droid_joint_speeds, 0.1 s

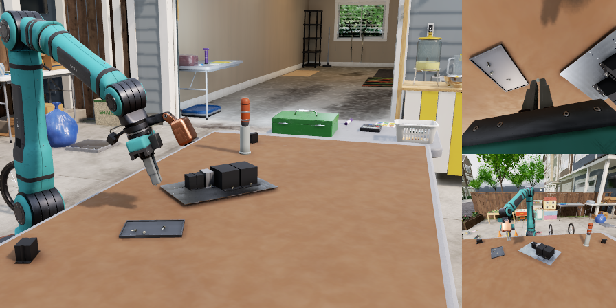R joints 28 -3 115 13 54 -42, 610 -242 97, 31 4 -95, -14 99 0, 6. Camera 1116 -1372 475, -25 94 -25, 97 26 0

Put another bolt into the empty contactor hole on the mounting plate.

[-0.17, 0.07, -0.13, -0.27, 0.42, -0.28, 1.00]
